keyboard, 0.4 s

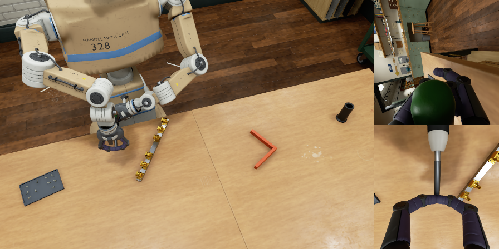R -262 1036 630, 0 100 0, 99 -1 14, 0, tips 0 -5 129, 0 5 130. L -355 1063 782, -89 42 -15, 41 91 8, 0, tips 0 2 140, 0 19 72. Base. Camera 1131, 1 81 59, 100 -1 0

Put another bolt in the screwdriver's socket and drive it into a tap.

R> z22 thumb 0 -22 7 index 0 28 10
